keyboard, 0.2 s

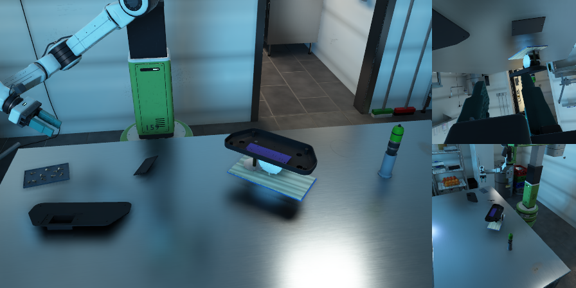R -524 651 1085, 84 53 -13, 15 0 99, 40. Base. Camera 844, 0 55 84, 100 0 0

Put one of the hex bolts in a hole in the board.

B 0 -31 0.0
